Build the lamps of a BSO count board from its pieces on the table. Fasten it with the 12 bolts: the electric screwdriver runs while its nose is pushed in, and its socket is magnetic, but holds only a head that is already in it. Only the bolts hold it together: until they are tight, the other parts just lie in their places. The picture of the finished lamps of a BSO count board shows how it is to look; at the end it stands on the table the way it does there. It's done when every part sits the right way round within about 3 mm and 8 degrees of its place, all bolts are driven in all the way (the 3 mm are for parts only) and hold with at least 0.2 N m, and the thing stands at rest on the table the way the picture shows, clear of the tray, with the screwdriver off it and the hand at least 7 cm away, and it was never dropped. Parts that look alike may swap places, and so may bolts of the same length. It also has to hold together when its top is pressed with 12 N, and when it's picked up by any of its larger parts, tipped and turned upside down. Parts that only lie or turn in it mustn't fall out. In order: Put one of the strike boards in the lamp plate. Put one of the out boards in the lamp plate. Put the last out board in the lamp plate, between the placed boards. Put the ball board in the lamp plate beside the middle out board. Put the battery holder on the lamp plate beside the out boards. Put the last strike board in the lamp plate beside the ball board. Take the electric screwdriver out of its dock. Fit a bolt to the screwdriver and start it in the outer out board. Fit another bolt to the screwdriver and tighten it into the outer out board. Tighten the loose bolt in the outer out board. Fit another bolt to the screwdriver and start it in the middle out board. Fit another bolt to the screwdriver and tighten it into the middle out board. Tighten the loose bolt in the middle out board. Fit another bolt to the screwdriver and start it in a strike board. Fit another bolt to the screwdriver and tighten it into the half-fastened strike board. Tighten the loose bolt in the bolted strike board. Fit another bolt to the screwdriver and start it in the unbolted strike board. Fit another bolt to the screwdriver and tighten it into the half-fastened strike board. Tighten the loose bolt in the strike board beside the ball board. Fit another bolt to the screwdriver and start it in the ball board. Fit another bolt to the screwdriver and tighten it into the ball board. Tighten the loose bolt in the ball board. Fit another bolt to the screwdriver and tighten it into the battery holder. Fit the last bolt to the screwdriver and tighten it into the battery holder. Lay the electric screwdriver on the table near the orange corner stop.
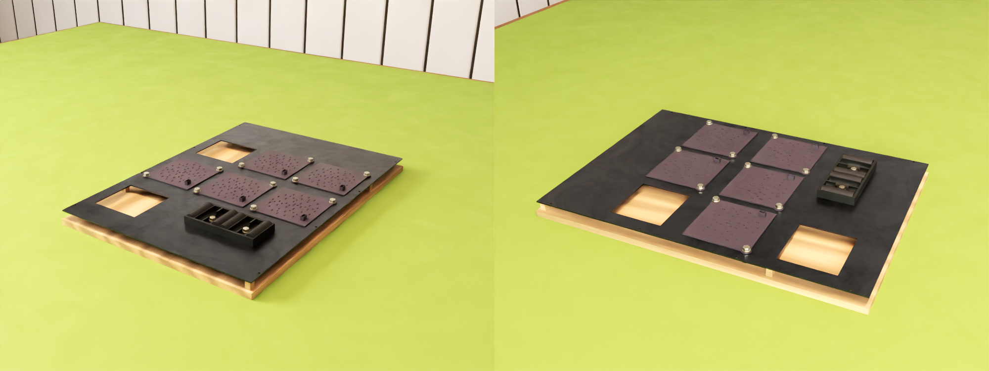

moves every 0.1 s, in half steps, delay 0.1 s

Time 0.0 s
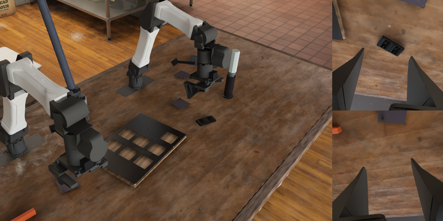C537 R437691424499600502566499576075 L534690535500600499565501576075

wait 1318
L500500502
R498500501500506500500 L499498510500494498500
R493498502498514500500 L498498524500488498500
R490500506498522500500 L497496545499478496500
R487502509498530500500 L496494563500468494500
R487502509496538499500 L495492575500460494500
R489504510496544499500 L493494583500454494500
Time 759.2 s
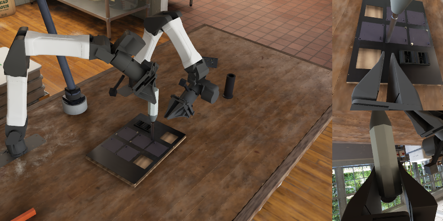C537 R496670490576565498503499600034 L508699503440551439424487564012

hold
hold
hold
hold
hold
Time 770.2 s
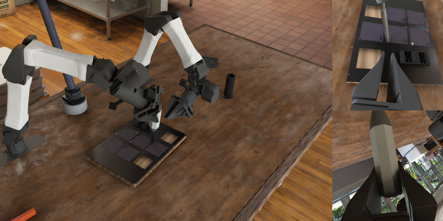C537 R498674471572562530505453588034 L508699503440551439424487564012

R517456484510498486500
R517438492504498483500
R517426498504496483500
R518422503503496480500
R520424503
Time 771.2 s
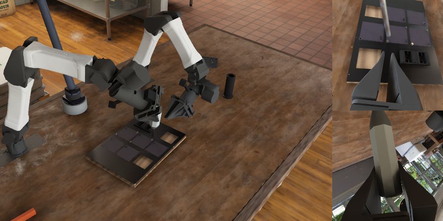C537 R498669469573561531505451587034 L508699503440551439424487564012

hold
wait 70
L502502507502498499503
L508498517503494497500
L513494538507488496495
L518490567514480493500
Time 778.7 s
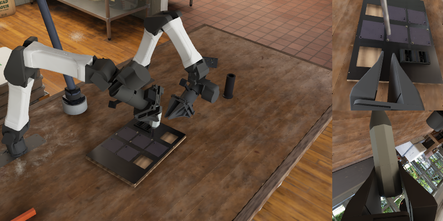C537 R498669469573561531505451587034 L509699505442553438422487562015

L522490592518474492500
L526490608521470491500
L526494618523470491500
L527496622524470494500
L526496626526468496500
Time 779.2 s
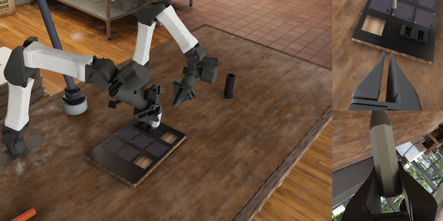C537 R498669469573561531505451587034 L516698529461566436409484539010

L526494626525468498500
L526494626525468498500
L529496621524468496500
L531496621524466496500
L535494620526466496500
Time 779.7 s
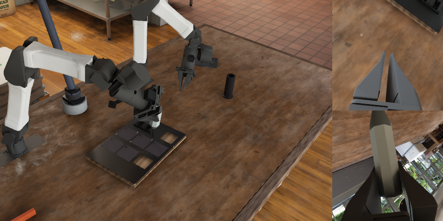C537 R498669469573561531505451587034 L522697552477576440403481514010

L537494621525466498500
L540498620525468500500
L539504621524466504500
L537508621525466506500
L537514621525466506500
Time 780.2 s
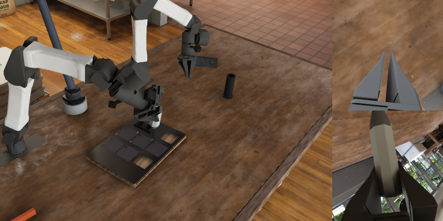C537 R498669469573561531505451587034 L530697576490586450403480485010

L541516622526464504500
L545518623526462504500
L545520623526462504500
L544520625525462506500
L541518624525462508500
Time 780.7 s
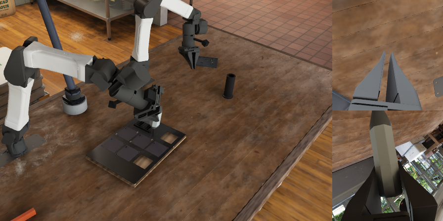C537 R498669469573561531505451587034 L538701601497594465412481457010

L541518624526462511500
L541520624526462511500
L541524624526462511500
L540526626524462512500
L539528623524462512500
